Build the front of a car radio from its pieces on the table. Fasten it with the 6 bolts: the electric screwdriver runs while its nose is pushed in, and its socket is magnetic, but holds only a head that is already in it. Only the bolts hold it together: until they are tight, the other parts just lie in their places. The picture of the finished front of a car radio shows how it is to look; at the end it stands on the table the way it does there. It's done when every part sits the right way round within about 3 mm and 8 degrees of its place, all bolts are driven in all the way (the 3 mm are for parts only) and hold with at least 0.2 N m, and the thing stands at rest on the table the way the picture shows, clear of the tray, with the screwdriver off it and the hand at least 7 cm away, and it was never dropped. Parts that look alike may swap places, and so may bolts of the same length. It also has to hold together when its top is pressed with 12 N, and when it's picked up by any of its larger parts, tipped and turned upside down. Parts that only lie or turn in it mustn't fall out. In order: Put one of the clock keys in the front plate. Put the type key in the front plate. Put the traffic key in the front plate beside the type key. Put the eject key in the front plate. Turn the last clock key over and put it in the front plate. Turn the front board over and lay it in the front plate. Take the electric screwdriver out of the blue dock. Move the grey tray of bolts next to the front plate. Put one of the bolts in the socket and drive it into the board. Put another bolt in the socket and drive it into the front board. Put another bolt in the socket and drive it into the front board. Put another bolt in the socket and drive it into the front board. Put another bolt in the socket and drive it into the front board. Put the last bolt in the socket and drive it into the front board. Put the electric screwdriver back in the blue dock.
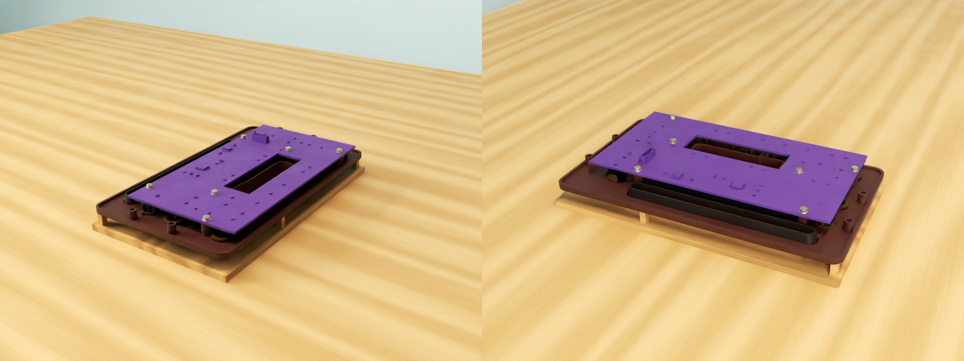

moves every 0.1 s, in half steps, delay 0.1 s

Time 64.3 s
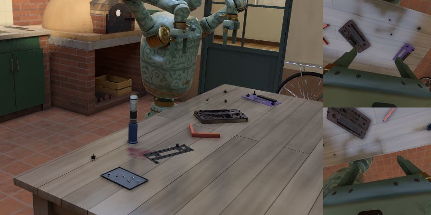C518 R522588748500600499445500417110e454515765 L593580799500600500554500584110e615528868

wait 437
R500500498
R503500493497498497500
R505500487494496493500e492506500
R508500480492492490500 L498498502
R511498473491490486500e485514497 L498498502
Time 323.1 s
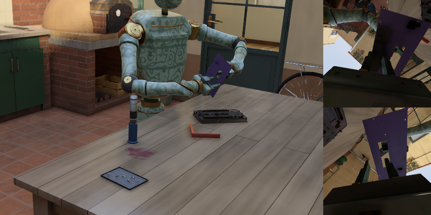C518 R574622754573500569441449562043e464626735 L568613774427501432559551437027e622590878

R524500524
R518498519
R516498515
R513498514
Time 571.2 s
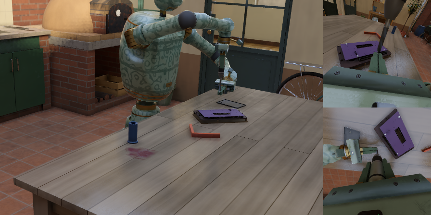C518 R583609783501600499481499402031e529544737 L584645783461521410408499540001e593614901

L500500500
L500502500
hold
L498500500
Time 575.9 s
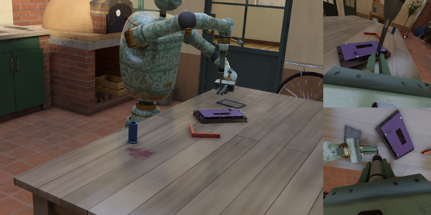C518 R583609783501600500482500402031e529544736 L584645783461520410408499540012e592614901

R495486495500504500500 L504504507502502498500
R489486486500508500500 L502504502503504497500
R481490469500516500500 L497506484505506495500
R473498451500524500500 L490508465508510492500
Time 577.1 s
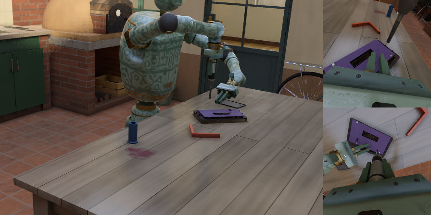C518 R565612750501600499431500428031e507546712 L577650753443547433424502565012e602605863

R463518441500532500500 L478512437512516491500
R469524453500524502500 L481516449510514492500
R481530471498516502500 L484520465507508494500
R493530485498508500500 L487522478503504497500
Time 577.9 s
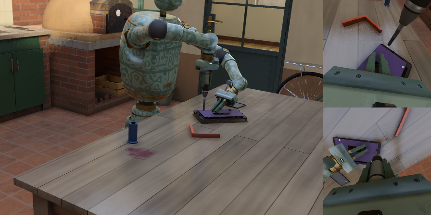C518 R558624736500600499416500446031e495553703 L571657737438557446434499575012e591603834

hold
hold
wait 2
R500498500500502500500
hold
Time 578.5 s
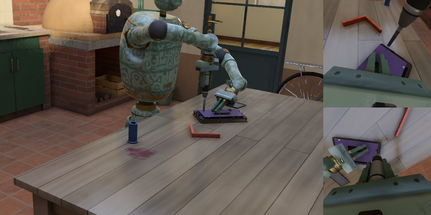C518 R558624736500600499415500447031e496553703 L571657737438557446434500575012e591603834

hold
R498496502
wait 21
R498498502
R498500502
R498504502
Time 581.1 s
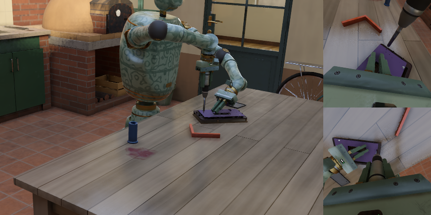C518 R558624736500600499415500447031e496553703 L571657737438557446434500575012e591603834

R501506504
R501506504
R500506502
R500504502
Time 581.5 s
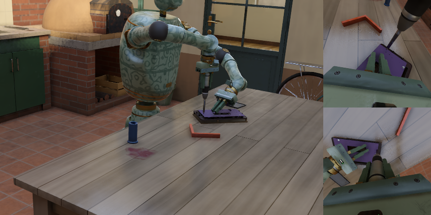C518 R558626737500600499415500447031e497554703 L571657737438557446434500575012e591603834

R500502500
R498502500
R498502502
R498502502
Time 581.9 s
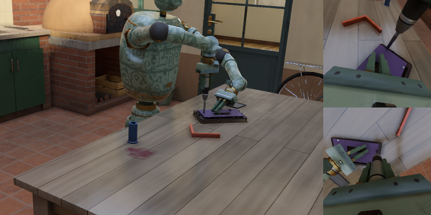C518 R558627737501600499415500447031e497555703 L571657737438557446434500575012e591603834

R498504500
hold
hold
hold
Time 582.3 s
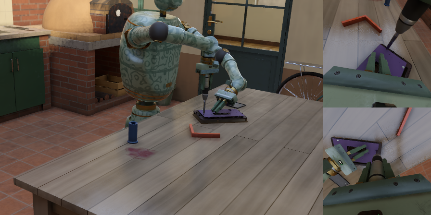C518 R558627737501600499415500447031e497555703 L571657737438557446434500575012e591603834

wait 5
R498500500
hold
R498504500
hold
hold
hold
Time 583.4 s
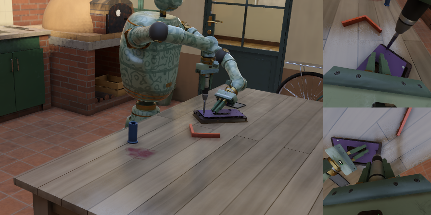C518 R558627737501600499415500447031e497555703 L571657737438557446434500575012e591603834

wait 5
R498502500
R498500500
R498498500
R498496500
hold
R498496500
R498498500
R498500500
R498502500
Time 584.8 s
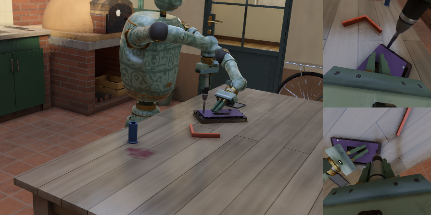C518 R558627737500600499415500447031e496555703 L571657737438557446434500575012e591603834

R498504502
R500502502
hold
hold
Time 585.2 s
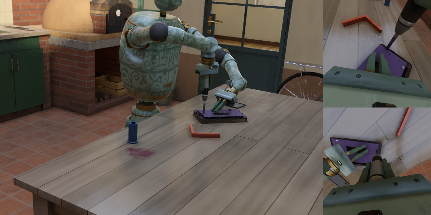C518 R558628737500600499415500447031e497555703 L571657737438557446434500575012e591603834

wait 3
R498500500
R498506500
R498510502
R498512502
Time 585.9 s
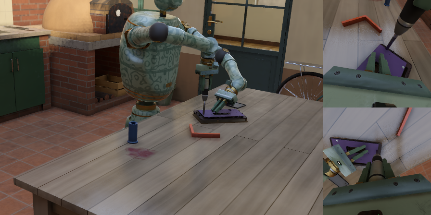C518 R558629737501600499415500447031e497556703 L571657737438557446434500575012e591603834

R498510500
hold
R498508500
R498510500
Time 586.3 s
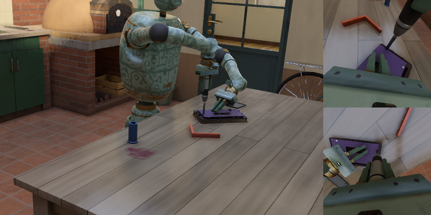C518 R558630737501600498415500447031e497556703 L571657737438557446434500575012e591603834

hold
hold
hold
hold
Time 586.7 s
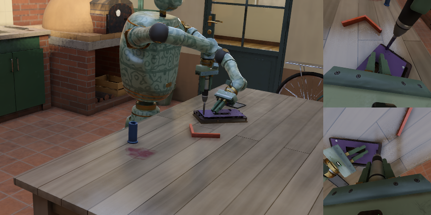C518 R558630737501600498415500447031e497556703 L571657737438557446434500575012e591603834

hold
R498508500
R498510500
hold
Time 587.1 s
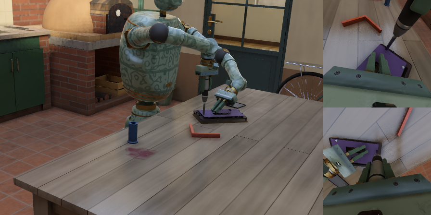C518 R558630737501600498415500447031e497556703 L571657737438557446434500575012e591603834

hold
hold
hold
hold
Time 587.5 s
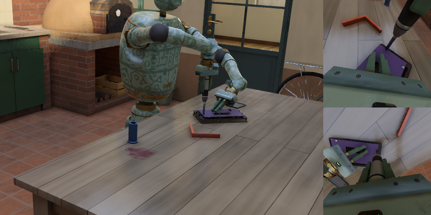C518 R558630737501600498415500447031e497556703 L571657737438557446434500575012e591603834

hold
hold
R498510500
hold
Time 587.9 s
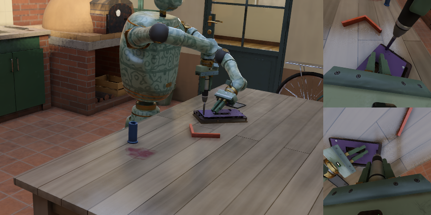C518 R558630737501600498415500447031e497557703 L571657737438557446434500575012e591603834

hold
hold
hold
hold
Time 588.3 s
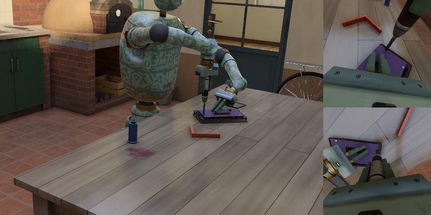C518 R558630737501600498415500447031e497557703 L571657737438557446434500575012e591603834

R498510500
hold
hold
hold
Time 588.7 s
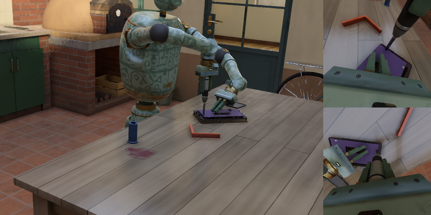C518 R558631737501600498415500447031e497557703 L571657737438557446434500575012e591603834

hold
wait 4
Re496530493
hold
hold
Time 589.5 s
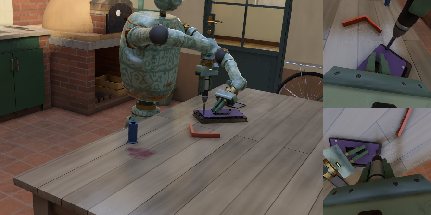C518 R558631737500600498415499447031e497559702 L571657737438557446434500575012e591603834

hold
hold
hold
hold
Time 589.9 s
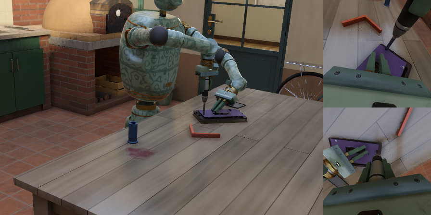C518 R558631737501600498415500447031e497560702 L571657737438557446434500575012e591603834

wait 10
L500504500
L500508500
R500508500 L500512500
R500504500 L502512502
R498498500 L500510502
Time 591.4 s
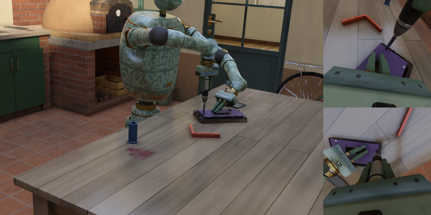C518 R558630737500600499415499447031e497559702 L571659737438557446434500575012e590604834

R498492502 L500508502
R498490500 L502504500
R500484500
R500478502
